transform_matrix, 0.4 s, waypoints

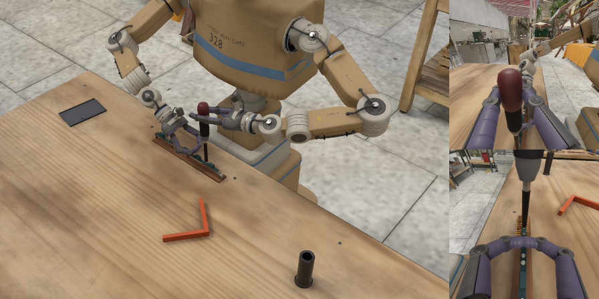R 372 94 57, 0 86 -50, 100 0 0, 0, tips 0 -6 130, 0 4 130. L 356 117 231, 14 -98 -12, -99 -14 3, 15, tips 0 -6 151, 0 -38 157. Base. Camera 1220 992 1178, -55 -50 -67, -67 74 -1
right matrix: 0.001 1.000 -0.005 0.372 0.504 0.003 0.864 0.094 0.864 -0.004 -0.504 0.057; gripper: 0.000; thumb: 0.000 -0.006 0.130; index: 0.000 0.004 0.130
left matrix: 0.049 -0.989 0.138 0.356 -0.112 -0.143 -0.983 0.117 0.993 0.033 -0.118 0.231; gripper: 0.015; thumb: 0.000 -0.006 0.151; index: 0.000 -0.038 0.157
base: 0.000 0.000 0.000

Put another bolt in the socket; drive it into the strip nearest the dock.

right matrix: 0.001 1.000 -0.004 0.372 0.503 0.003 0.864 0.094 0.864 -0.003 -0.503 0.057; thumb: 0.000 -0.004 0.128; index: 0.000 0.000 0.128
left matrix: 0.048 -0.989 0.138 0.356 -0.114 -0.143 -0.983 0.116 0.992 0.032 -0.119 0.226; gripper: 0.001; thumb: 0.002 -0.059 0.108; index: -0.002 0.026 0.140
